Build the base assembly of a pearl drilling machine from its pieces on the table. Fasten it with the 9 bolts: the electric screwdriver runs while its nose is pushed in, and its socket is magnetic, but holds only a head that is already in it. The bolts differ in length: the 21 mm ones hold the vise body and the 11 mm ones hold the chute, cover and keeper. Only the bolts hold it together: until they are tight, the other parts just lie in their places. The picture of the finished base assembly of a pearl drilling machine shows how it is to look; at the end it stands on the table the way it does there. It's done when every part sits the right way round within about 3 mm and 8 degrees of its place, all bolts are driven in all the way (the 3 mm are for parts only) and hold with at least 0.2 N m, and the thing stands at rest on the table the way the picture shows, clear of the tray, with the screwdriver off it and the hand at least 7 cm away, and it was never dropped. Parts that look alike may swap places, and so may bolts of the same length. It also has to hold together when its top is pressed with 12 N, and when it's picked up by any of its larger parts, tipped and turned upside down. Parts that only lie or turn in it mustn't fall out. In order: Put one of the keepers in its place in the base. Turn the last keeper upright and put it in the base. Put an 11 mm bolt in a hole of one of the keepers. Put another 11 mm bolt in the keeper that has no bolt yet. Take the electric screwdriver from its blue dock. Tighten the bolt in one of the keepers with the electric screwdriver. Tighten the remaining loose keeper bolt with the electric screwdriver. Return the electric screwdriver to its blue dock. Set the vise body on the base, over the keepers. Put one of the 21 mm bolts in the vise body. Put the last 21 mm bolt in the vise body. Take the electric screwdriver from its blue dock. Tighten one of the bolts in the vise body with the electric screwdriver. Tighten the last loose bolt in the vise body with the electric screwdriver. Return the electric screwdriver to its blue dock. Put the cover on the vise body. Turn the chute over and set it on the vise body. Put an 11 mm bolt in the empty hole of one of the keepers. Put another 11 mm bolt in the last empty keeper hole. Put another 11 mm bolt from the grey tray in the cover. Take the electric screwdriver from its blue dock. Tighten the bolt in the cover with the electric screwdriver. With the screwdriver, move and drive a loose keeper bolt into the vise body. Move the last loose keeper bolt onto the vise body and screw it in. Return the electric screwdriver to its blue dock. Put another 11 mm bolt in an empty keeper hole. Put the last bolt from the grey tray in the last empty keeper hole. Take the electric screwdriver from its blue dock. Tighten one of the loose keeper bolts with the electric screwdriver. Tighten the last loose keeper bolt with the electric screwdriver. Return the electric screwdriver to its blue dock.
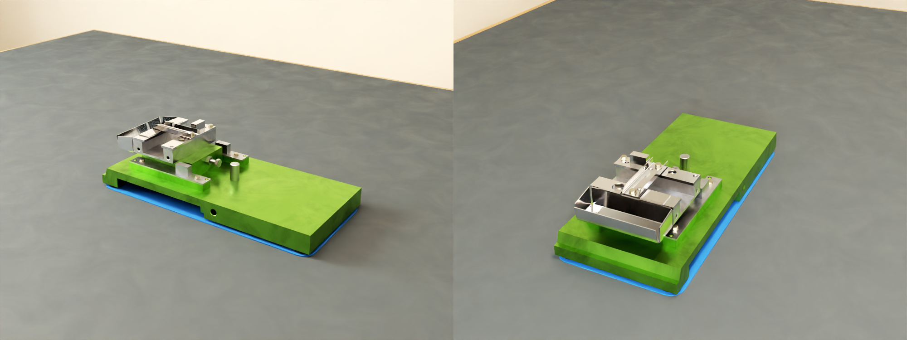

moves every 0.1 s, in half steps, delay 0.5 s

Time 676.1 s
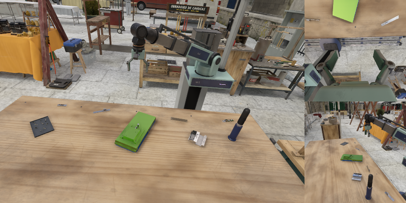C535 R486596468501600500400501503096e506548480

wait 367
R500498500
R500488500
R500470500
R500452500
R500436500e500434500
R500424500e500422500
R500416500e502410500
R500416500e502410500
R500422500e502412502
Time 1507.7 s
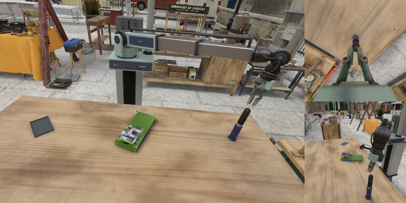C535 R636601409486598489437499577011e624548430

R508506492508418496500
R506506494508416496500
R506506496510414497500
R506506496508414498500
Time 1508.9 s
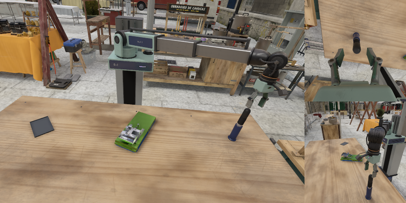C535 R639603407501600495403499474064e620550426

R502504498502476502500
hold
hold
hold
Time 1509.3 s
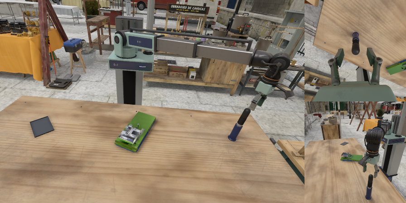C535 R640604406501600498419500442064e621550423

hold
hold
hold
hold
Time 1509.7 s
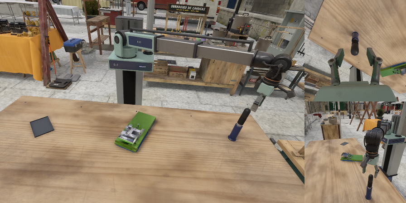C535 R641605406500600500427500432064e622551421

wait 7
R498502504500500500489
R491506512
R485518519
R479538525
R481562523
R487586517
R495594510
R498592504
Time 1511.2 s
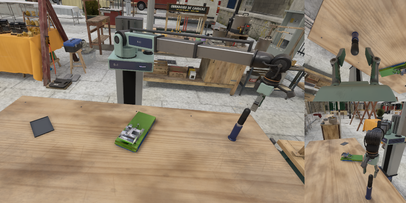C535 R640605406500600500427500432052e621551422

R498578502
R498560500
R498542500
hold
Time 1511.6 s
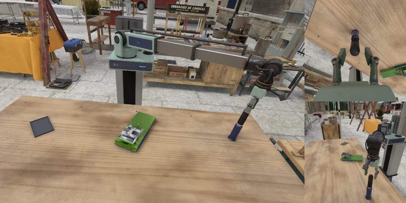C535 R637613410500600500427500432053e618558425

hold
hold
R500500500500500500460
R500500500500500500460
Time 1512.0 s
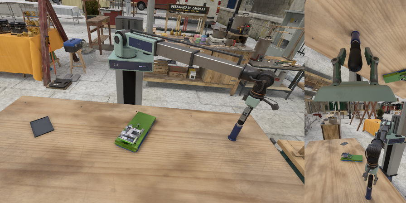C535 R637626410500600500427500432053e618570426

R500500500500500500460
hold
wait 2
R500500500500500500468
hold
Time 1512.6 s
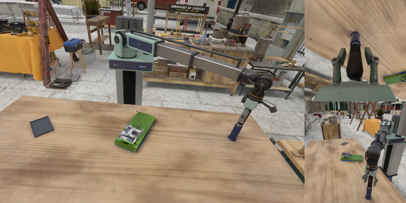C535 R637629410500600500427500432053e618573426

hold
hold
hold
hold
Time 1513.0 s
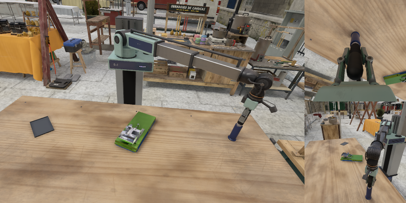C535 R637629410500600500427500432032e618573426

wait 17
R500492500
R500478500
R500454500
R500430500
R502402500
R502380498
R498366500
R490364499
R456388499
R414418499
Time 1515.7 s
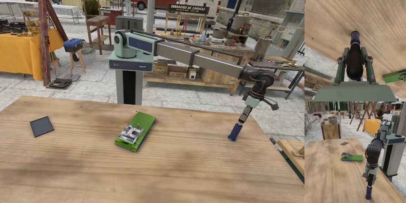C535 R637624410500600500427500432032e618568426

R380450499
R362472498
R358484498
R354492497
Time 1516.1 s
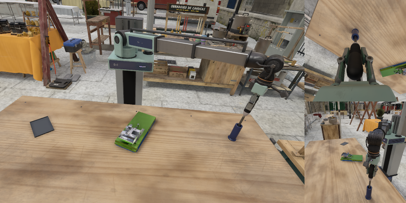C535 R637605410500600500427500432032e618551426

R354498495
R354500493
R356502492
R356506493
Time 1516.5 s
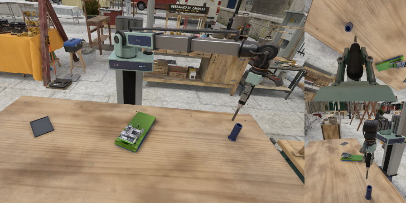C535 R621594410501600500427500432032e603542426

R356508493
R356510493
R356510493498500500500
R354512493
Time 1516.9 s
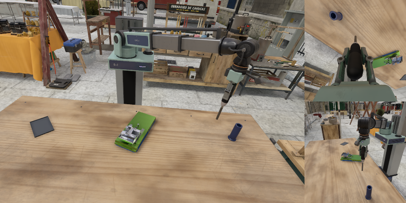C535 R598594409501600500427500432032e581541427

R354514493
R354518493
R354522491
R354526489
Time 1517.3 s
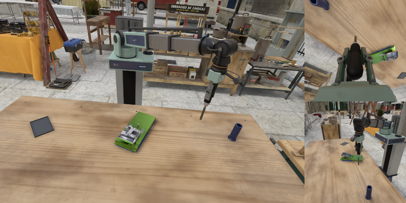C535 R576595408501600500427500432032e560543427

R356528490
R358532492
R362534496
R366536498
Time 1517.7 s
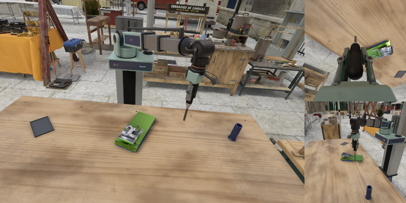C535 R552597407501600499427500432032e539545428

R376538499
R390542498
R414546497
R438546496
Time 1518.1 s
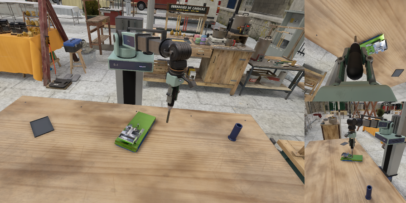C535 R530602406501600499427500432032e519549428

R462540498
R480534501
R490522501
hold
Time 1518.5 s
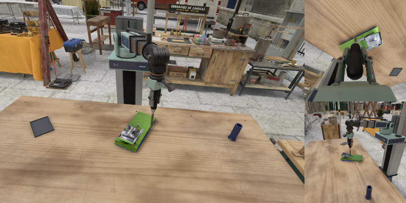C535 R509608405501600499427500432032e501555429

hold
hold
hold
hold
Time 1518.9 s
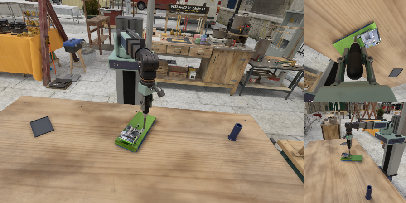C535 R501615405501600499427500432032e494561429

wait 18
R500500502
R498502508
R493506514
R493512516
R493512516
R497510512
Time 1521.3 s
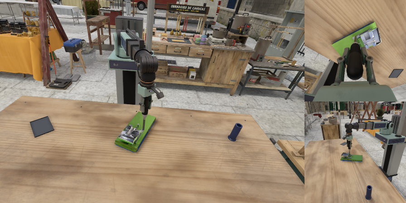C535 R501617405501600499427500432032e494562429

R499504510
R502500506
R504498502
R504498496
